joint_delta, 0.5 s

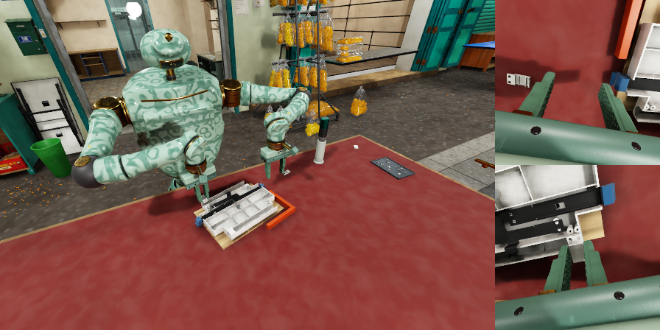R joints 92 16 -83 106 120 -119 -65, 449 -12 70, -1 1 -100, 24 -97 -1, 17. L joints 89 68 -81 126 116 -107 -82, 430 293 62, 1 -1 -100, 12 -99 1, 58. Torso joints 198. Base. Camera 1075 -87 598, -77 31 -55, 40 91 -5

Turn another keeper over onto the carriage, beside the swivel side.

R496496498496495501498483
